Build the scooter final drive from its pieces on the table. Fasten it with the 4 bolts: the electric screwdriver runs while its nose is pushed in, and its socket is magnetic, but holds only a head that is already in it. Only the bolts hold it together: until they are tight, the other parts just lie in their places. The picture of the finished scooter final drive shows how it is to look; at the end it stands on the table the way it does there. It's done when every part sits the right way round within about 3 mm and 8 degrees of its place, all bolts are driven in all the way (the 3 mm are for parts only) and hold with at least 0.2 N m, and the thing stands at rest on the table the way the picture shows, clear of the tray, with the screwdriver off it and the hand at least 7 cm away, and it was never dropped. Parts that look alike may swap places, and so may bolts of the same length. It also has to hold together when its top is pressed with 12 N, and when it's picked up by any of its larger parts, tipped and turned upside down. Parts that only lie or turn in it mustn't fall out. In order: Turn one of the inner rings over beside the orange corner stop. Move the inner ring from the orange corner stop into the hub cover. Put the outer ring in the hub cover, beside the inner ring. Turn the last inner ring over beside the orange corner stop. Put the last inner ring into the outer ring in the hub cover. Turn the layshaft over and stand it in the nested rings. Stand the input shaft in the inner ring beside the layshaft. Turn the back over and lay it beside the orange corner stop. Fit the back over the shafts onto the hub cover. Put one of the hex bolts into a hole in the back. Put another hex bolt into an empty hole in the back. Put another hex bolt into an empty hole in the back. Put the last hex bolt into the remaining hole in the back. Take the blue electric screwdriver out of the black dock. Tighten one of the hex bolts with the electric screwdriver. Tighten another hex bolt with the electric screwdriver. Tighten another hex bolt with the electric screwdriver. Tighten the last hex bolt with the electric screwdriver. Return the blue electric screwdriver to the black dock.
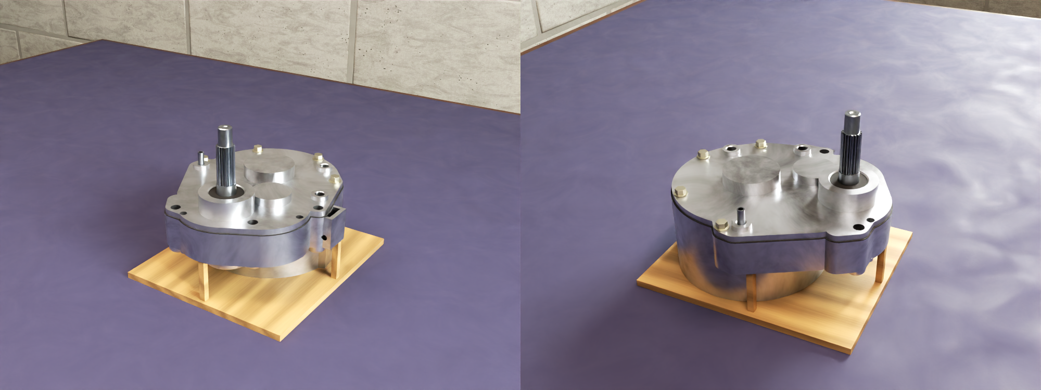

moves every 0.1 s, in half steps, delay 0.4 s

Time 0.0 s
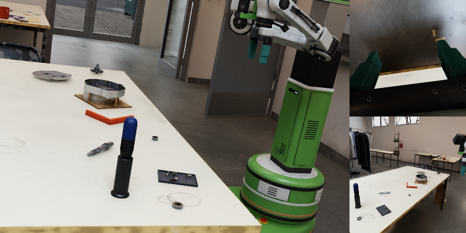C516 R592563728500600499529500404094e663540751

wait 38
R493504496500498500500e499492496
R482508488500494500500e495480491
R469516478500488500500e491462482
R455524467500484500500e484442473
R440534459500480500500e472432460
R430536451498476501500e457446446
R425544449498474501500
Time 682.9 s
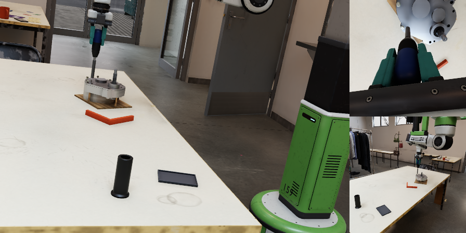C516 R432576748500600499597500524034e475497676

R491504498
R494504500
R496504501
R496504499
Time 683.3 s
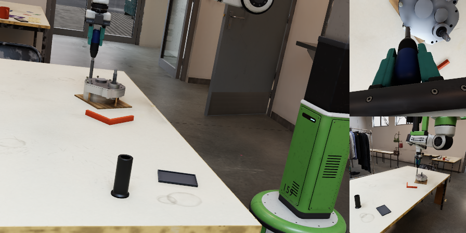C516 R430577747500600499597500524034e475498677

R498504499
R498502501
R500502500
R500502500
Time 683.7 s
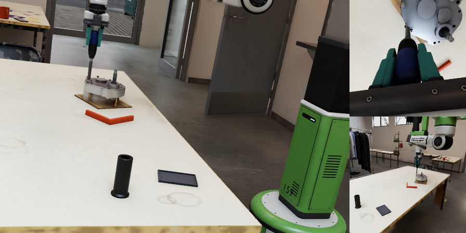C516 R428579747500600499597500524034e475499678

R500498500
hold
hold
hold
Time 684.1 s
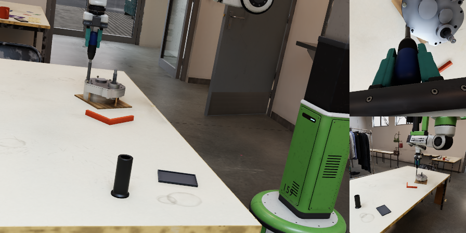C516 R428579747500600499597500524034e475500678

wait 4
R500502500
R500504500
R502506499
hold
R500506500
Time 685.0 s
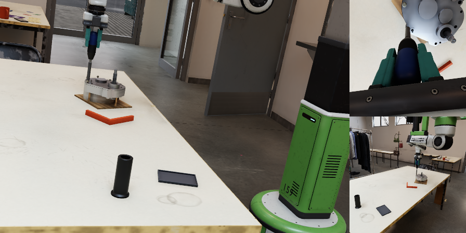C516 R428579747500600499597500524034e475500679

R500506500
hold
hold
R499506498
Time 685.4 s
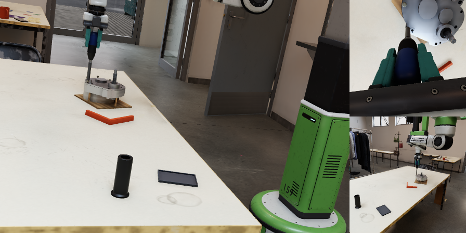C516 R428580747500600499597500524034e475500679

R500502500
R500504500
R500506500
hold
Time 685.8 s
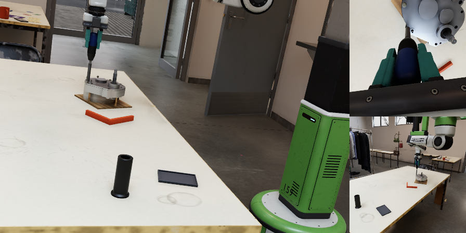C516 R428580747500600499597500524034e475501679

R500506500
hold
R500506500
R500506500
hold
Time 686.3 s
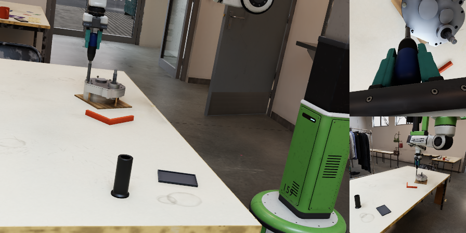C516 R428581747500600499597500524034e475501679

R502506499
hold
R500506500
hold
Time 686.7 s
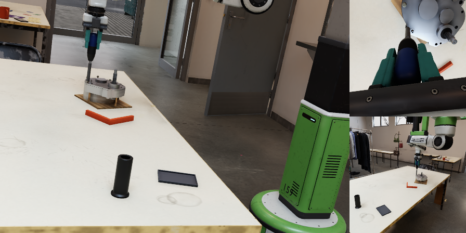C516 R428581747500600499597500524034e475501679

R500506500
hold
R502506499
hold
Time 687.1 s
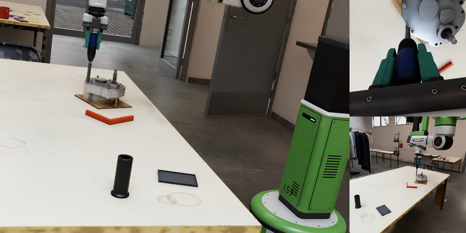C516 R428581747500600499597500524034e475501679

R500508500
hold
hold
hold
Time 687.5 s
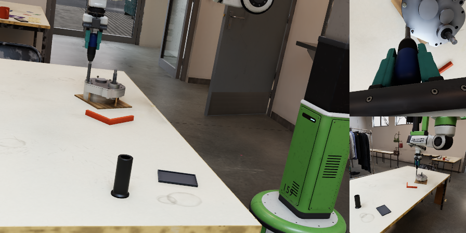C516 R428581747500600499597500524034e475501679

hold
hold
R502506499
hold
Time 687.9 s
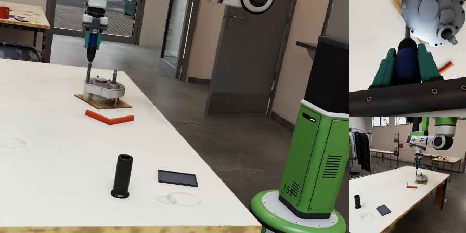C516 R428582747500600499597500524034e475501679

hold
R500508500
hold
hold
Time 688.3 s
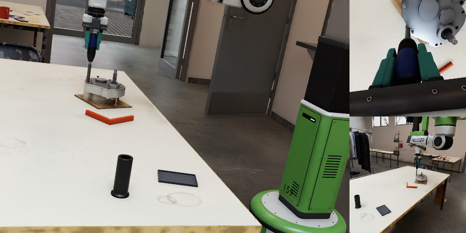C516 R428582747500600499597500524034e475501679

hold
hold
R502508499
hold
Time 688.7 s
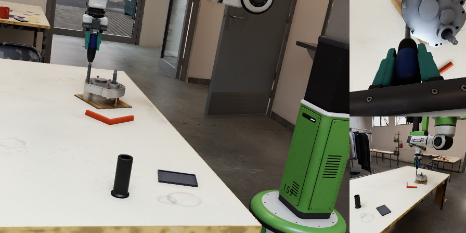C516 R428582747500600499597500524034e475502679

hold
hold
hold
R500508500
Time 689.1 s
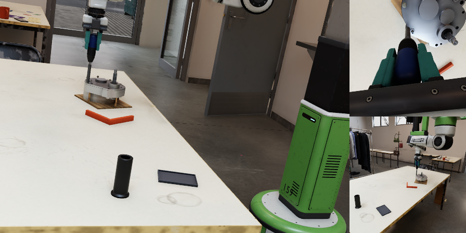C516 R428582747500600499597500524034e475502679

hold
hold
hold
hold
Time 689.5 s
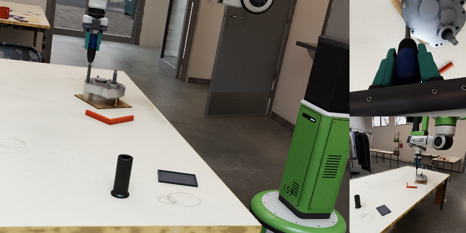C516 R428582747500600499597500525034e475502679

hold
hold
R502508499
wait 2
R500506500
hold
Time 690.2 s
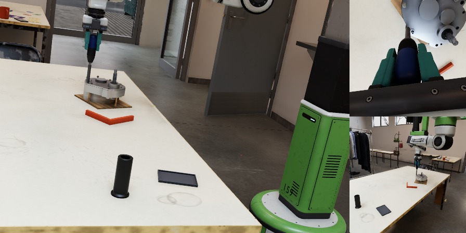C516 R428583747500600499597500524034e475502679

hold
R502508499
hold
hold
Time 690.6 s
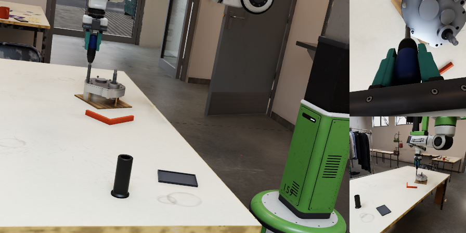C516 R428583747500600499597500524034e475502679

hold
hold
R500508500
hold
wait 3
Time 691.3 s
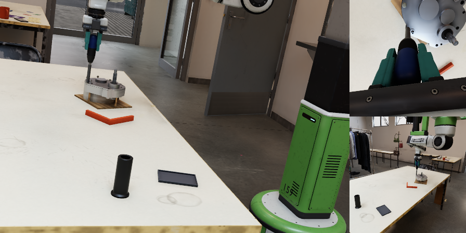C516 R428583747500600499597500524034e475502679

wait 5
R502506499
R502502499
R500500500
R500496500
R502488499
R502480501
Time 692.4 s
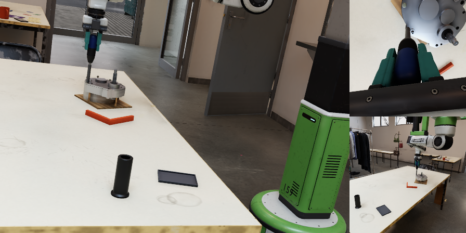C516 R428583747500600499597500524034e475502679

R500468508
R503468524
R504474543
R507482562
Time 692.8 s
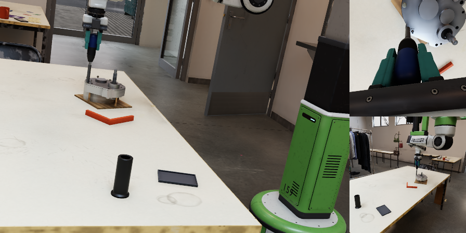C516 R428582747500600499597500524034e475501679

R508490579
R512498584
R512502578
R512502563
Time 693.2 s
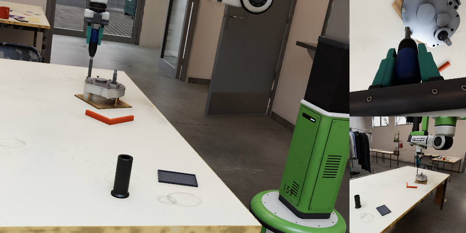C516 R428576754500600499597500524034e475499686

R506500544
R503498526
hold
hold
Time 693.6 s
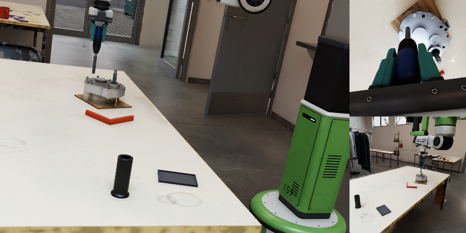C516 R430576768500600499597500524034e478501699

hold
hold
hold
hold
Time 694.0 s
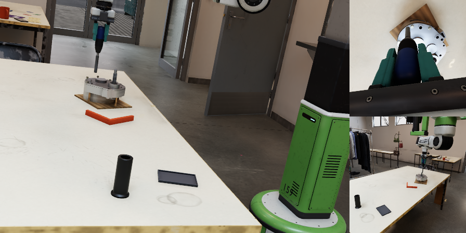C516 R431576775500600499597500524034e480502705

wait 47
R501498502
R502498501
R504498501
R504498501
R507500502
R509502502
R511504501
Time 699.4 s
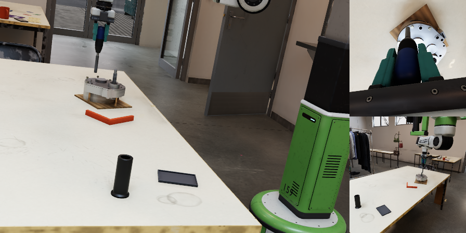C516 R431576775500600499597500524034e480502706

R510504499
R508506500
R506506498
R504504501
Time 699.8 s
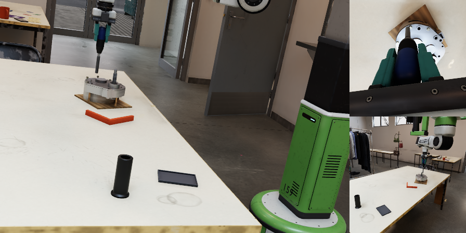C516 R433577775500600499597500524034e480502705

R502504501
R502504499
R502504499
R500498500
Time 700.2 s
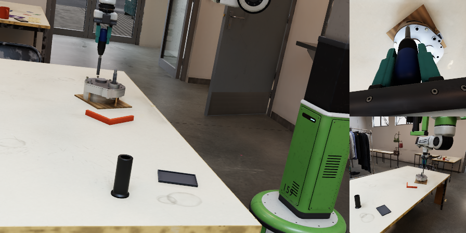C516 R434579775500600499597500524034e479503704

hold
hold
hold
hold
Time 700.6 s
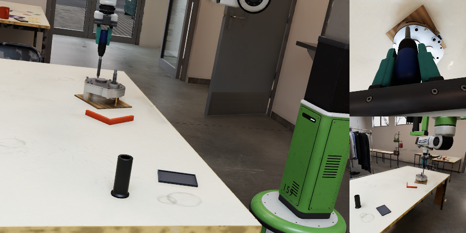C516 R435579775500600499597500524034e480503704

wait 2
R502498499
R502502499
R501504498
R499506498
R500508500
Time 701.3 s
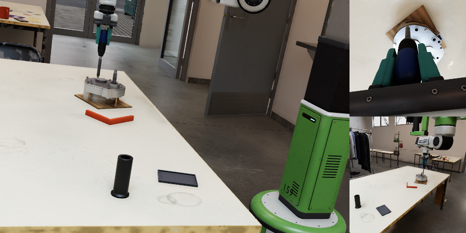C516 R435579775500600499597500524034e480503704

hold
R502506499
hold
R500504500
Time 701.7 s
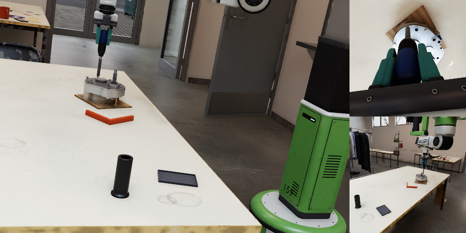C516 R435580775500600499597500524034e479503704

R500504500
R502506499
hold
hold
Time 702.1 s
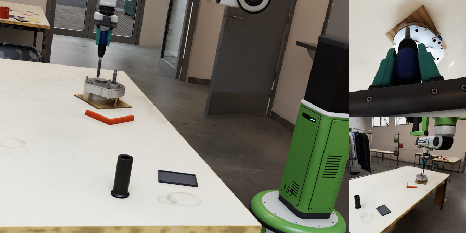C516 R435580775500600499597501524034e479504704

R500506500
hold
R502506499
R501506498
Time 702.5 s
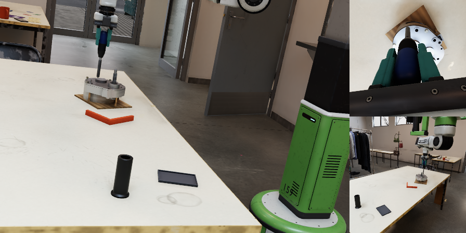C516 R435581775500600499597501524034e480504704

R501508498
hold
hold
hold
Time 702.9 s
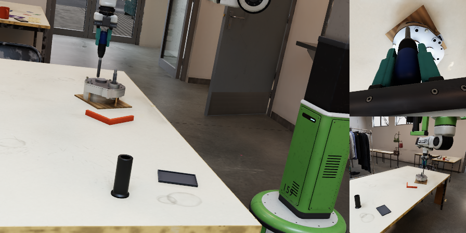C516 R435581775500600499597501524034e480504704

hold
R502508499
hold
hold
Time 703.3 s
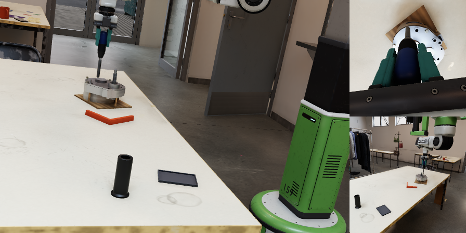C516 R435581775500600500597500524034e480504704

hold
hold
R502508499
hold
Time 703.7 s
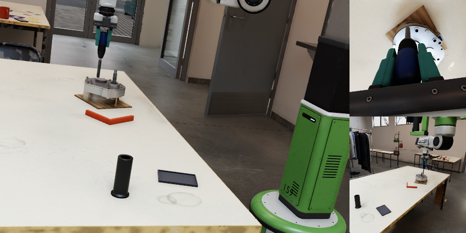C516 R435581775500600499597500524034e480504704

hold
hold
hold
R502508499
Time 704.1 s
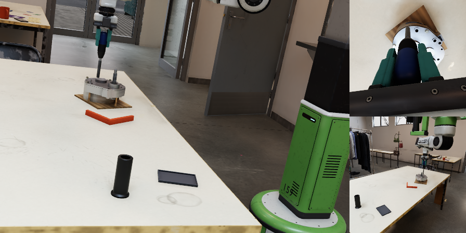C516 R435582775500600499597500524034e480505704

hold
hold
hold
R501508498
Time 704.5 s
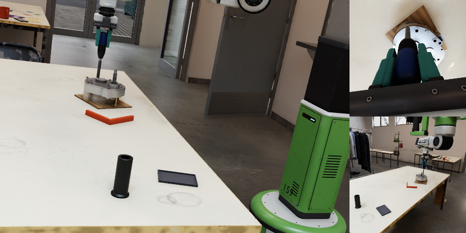C516 R435582775500600499597501524034e480505704

hold
hold
hold
R502508499
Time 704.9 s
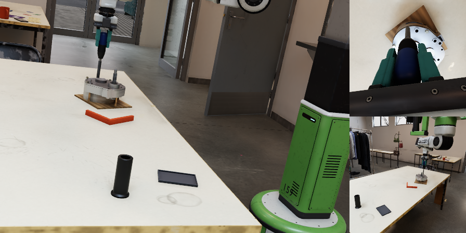C516 R435582775500600499597501524034e480505704

hold
hold
hold
hold
